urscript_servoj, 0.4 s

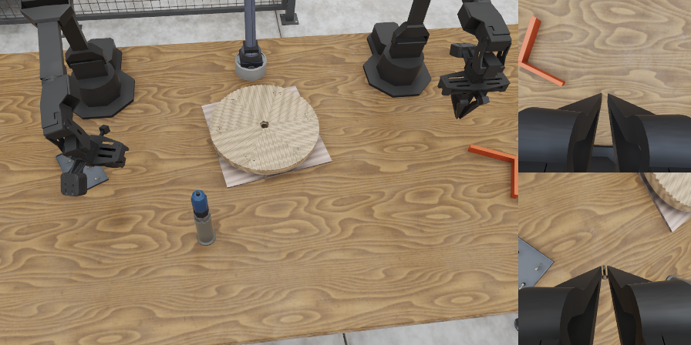R joints 6 12 96 21 82 21, 426 -357 892, -18 34 -92, 37 89 26, 6. L joints 0 -7 103 0 78 0, 400 469 956, 10 0 -100, -1 -100 -1, 6. Camera 1031 -111 1744, -54 8 -84, 11 99 2
servoj([0.1072, 0.2036, 1.6709, 0.3704, 1.4332, 0.3741]) # right
rq_move(232) # right
servoj([0.0069, -0.1220, 1.8054, -0.0055, 1.3627, -0.0025]) # left
rq_move(231) # left

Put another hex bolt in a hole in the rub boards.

servoj([0.3476, 0.1984, 1.5994, 0.3538, 1.3750, 0.2097]) # right
rq_move(255) # right
